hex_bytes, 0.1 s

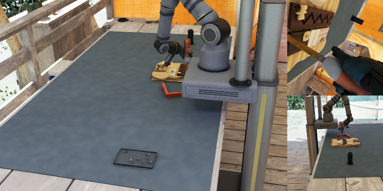R 245 694 1773, 90 40 -16, 14 7 99, 0, tips 58 79 65, 17 26 69, 4 21 56. Base. Camera 831, -2 46 89, 100 4 0

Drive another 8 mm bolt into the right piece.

800800800800800800FFF800800800800800800800800800800800800
